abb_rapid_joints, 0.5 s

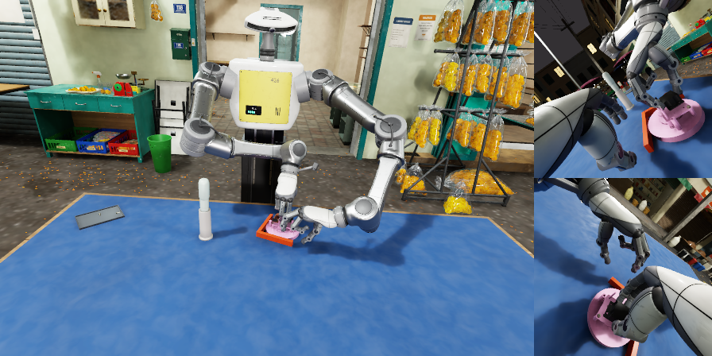R joints 70 12 -94 109 36 -102 129, 494 110 60, -3 -1 -100, 97 -25 -2, 29, tips 15 27 134, 26 72 136, 6 72 136, -11 46 62. L joints 61 48 -98 66 -4 60 56, 610 132 67, -9 -49 -87, 15 85 -50, 60, tips 12 -13 134, 26 -89 136, 7 -88 136, -11 -43 71. Torso joints 725. Base. Camera 1391 39 628, -90 -1 -43, -3 100 5
T_ROB_R: MoveAbsJ [69.6,12.0,-94.4,108.9,35.6,-102.1,128.7], vmax, fine, tool0;
T_ROB_R: g_MoveTo 28.9;
T_ROB_R: Set_thumb [14.7,27.1,133.9];
T_ROB_R: Set_index [25.6,72.1,135.6];
T_ROB_R: Set_middle [6.4,72.5,135.6];
T_ROB_R: Set_ring [-10.9,45.7,61.6];
T_ROB_L: MoveAbsJ [61.4,48.4,-97.6,65.7,-4.2,60.3,55.9], vmax, fine, tool0;
T_ROB_L: g_MoveTo 59.6;
T_ROB_L: Set_thumb [12.4,-12.8,134.0];
T_ROB_L: Set_index [25.6,-88.7,135.5];
T_ROB_L: Set_middle [7.0,-88.5,135.6];
T_ROB_L: Set_ring [-11.1,-43.4,70.9];
Set_torso [724.7];
Set_base [0.0,0.0,0.0];

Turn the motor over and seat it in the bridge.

T_ROB_R: MoveAbsJ [69.1,11.8,-94.8,109.1,34.2,-102.7,130.3], vmax, fine, tool0;
T_ROB_R: g_MoveTo 14.4;
T_ROB_R: Set_thumb [15.7,35.0,132.2];
T_ROB_R: Set_index [25.5,68.9,135.2];
T_ROB_R: Set_middle [6.9,68.4,134.0];
T_ROB_R: Set_ring [-10.8,45.4,62.0];
T_ROB_L: g_MoveTo 59.7;
T_ROB_L: Set_thumb [12.8,-12.6,134.0];
T_ROB_L: Set_index [25.6,-88.8,135.5];
T_ROB_L: Set_ring [-11.1,-43.4,71.0];
